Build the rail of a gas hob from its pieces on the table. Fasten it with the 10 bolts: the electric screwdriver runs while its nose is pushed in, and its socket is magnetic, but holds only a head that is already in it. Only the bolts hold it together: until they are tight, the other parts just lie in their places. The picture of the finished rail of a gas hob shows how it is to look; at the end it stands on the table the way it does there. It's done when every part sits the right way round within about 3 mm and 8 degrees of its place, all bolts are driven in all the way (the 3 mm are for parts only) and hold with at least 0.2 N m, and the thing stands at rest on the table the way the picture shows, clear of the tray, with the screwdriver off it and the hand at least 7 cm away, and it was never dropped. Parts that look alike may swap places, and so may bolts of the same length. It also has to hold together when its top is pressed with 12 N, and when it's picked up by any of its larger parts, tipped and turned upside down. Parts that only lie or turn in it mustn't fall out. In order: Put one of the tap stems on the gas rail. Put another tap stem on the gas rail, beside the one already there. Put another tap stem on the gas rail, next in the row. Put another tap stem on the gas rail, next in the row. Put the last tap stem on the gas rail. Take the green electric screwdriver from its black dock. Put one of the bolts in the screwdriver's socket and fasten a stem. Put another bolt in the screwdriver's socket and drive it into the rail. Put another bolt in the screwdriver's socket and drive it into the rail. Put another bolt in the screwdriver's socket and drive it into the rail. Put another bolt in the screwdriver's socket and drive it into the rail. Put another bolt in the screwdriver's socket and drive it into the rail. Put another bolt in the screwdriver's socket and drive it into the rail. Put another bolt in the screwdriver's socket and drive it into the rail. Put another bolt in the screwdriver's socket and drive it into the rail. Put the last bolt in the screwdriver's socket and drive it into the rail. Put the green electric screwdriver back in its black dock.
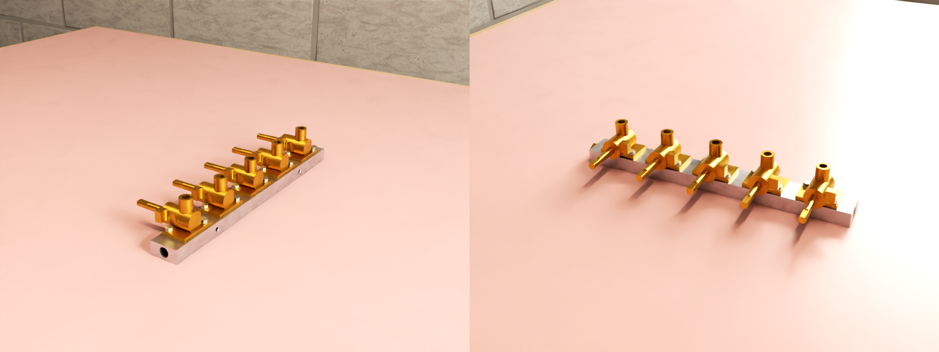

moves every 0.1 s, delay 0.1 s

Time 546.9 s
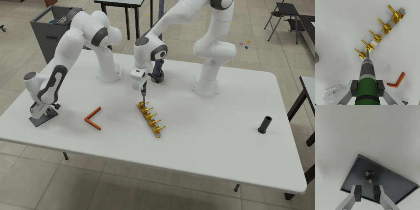C546 R334765485500600500474500403021e416638514 L485717493500600500459500409032e575607544

hold
hold
hold
hold
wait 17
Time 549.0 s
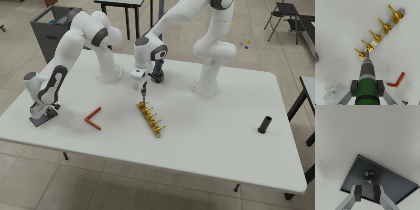C546 R334765485500600500474500404021e416638514 L485716493500600500459500409032e575607544

hold
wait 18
R500503500500499500500 L500501499
R500506500500498500500 L500502499
R500507500 L500503499
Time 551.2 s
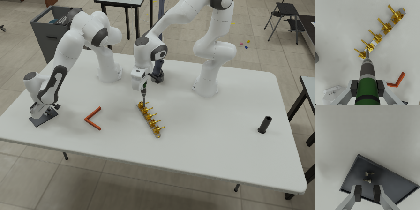C546 R334765484500600500474500403021e416638514 L485717493500600500459500409032e575607544

R500506499 L500503500
R500505499 L500503500
R500504500 L500502500
L500502500
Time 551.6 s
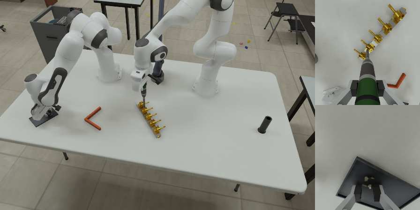C546 R334768484500600500476500403021e415640513 L485718493500600500459500409032e575607542

R500501500 L500502500
R500501500 L500502500
R500502500500500500479 L500502500
hold
